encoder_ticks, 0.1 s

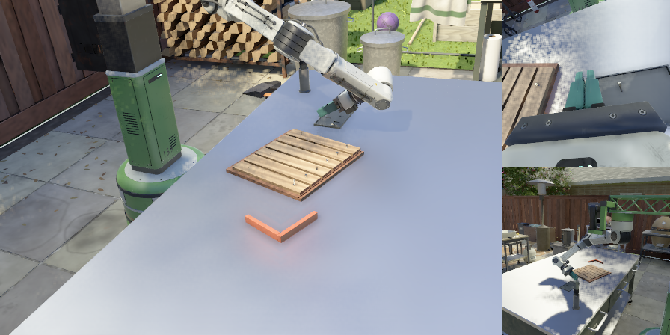R joints 31 79 -128 69 -57 102 -145, 663 17 811, -85 -8 -52, -1 99 -12, 6. Torso joints 405. Base. Camera 1255 -1514 1559, -44 75 -50, 89 45 -10
2401,2943,593,2828,1401,3212,402,6,405,0,0,2048

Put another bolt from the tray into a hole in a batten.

2497,3027,606,3016,1321,3088,468,4,409,0,0,2048
